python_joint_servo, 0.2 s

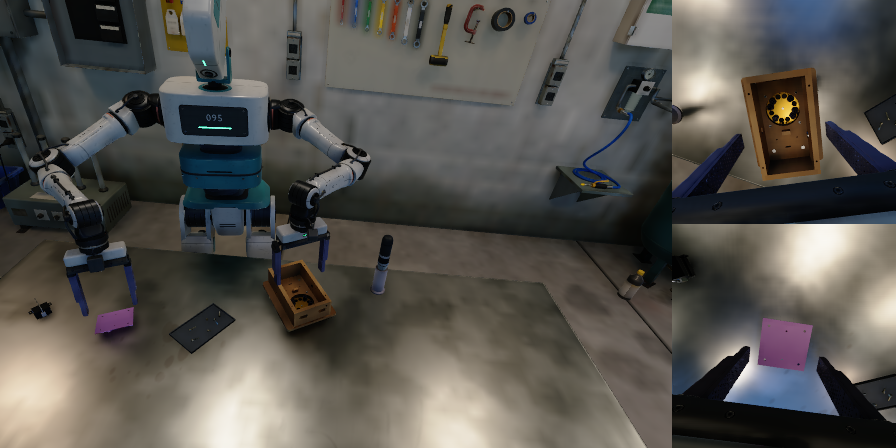R joints 61 43 -67 87 64 -80 22, 562 -248 66, 21 7 -98, -30 96 0, 104. L joints 73 41 -71 84 77 -96 61, 527 256 131, 0 0 -100, 36 -93 0, 126. Torso joints 363. Base. Camera 1337 179 855, -81 17 -56, 14 99 9
right.servo_j([1.067, 0.751, -1.163, 1.514, 1.123, -1.389, 0.389])
right.gripper.move(0.104)
left.servo_j([1.276, 0.721, -1.239, 1.466, 1.338, -1.682, 1.067])
left.gripper.move(0.126)
torso.move(0.363)
base.move(0.000, 0.000, 0.000)

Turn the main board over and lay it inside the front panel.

right.servo_j([1.041, 0.731, -1.172, 1.474, 1.101, -1.350, 0.376])
